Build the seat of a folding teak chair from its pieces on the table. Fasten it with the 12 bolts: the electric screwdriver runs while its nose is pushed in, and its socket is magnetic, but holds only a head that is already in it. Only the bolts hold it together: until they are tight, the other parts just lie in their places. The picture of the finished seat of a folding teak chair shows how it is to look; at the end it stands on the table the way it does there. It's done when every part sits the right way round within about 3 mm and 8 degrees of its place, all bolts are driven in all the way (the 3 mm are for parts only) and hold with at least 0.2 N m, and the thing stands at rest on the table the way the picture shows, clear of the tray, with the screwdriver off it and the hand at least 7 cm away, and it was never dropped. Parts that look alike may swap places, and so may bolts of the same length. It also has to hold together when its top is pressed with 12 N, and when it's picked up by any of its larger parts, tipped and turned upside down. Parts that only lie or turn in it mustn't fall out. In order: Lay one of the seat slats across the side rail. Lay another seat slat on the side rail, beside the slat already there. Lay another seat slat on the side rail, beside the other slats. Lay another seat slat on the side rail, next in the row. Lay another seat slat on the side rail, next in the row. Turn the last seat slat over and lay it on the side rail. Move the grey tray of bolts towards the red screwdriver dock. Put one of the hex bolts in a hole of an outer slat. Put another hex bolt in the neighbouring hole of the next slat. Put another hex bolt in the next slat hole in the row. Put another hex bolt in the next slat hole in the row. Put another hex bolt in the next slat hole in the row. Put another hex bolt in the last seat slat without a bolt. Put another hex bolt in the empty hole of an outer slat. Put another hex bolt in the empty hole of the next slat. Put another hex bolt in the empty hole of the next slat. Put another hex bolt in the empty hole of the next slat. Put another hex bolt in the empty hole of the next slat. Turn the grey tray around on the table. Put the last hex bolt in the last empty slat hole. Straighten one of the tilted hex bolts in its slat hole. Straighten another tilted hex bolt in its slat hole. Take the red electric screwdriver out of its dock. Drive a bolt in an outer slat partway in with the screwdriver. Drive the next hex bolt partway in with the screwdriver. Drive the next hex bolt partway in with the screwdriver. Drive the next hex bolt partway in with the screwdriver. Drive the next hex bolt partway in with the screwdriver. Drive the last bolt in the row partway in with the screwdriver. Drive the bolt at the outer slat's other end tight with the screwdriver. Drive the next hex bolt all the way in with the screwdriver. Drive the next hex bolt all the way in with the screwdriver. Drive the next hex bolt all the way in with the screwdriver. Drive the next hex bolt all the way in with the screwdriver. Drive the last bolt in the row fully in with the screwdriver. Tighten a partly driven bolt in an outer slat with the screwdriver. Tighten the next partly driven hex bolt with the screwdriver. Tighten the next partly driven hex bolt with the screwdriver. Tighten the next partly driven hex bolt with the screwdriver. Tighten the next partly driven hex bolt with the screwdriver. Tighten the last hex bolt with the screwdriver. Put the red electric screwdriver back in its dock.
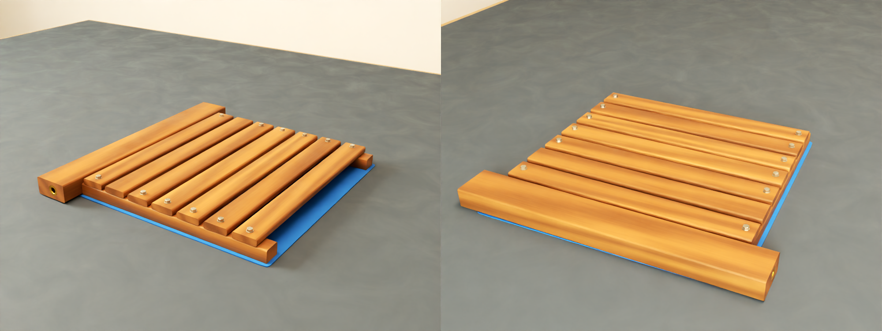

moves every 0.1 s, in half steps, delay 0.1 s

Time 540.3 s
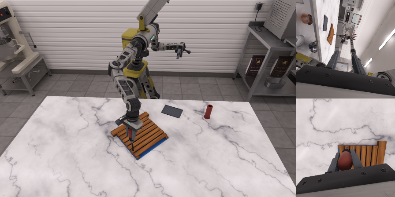C540 R474703407487598484422500563032e452636480 L567685613467499406500400501040e521699696

R498510499
hold
R500508500
hold
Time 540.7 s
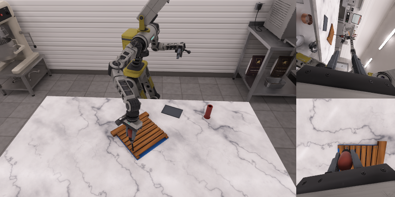C540 R474703407488598484422501563032e452636480 L567685613467499406500400501040e521699696

R500506500
R500496500
R500484500
R496474505
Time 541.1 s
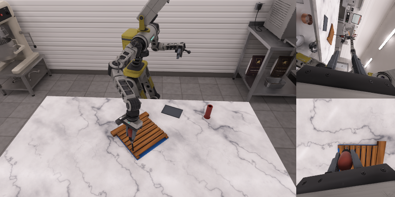C540 R474702407487598484422500563032e452636480 L567685613467499406500400501040e521699696

R488464512
R482476523
R476492527
R480502522
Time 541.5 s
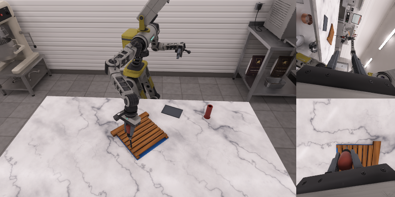C540 R471698410487598484422500563032e447634482 L567685613467499406500400501040e521699696

R490506513
R498506506
hold
hold
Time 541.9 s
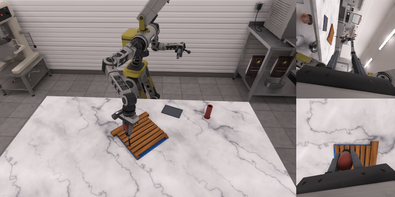C540 R469699413487598484422500563032e443632484 L567685613467499406500400501040e521699696

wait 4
R500500500
R500506500
R502510501
R502510501
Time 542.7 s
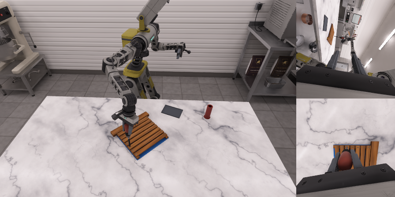C540 R469700413487598484422500563032e443632484 L567685613467499406500400501040e521699696

R499506502
R498504504
hold
hold
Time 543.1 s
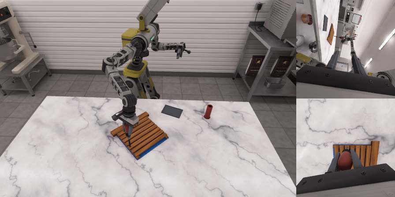C540 R469701413487598484422500563032e443632484 L567685613467499406500400501040e521699696

hold
hold
hold
hold
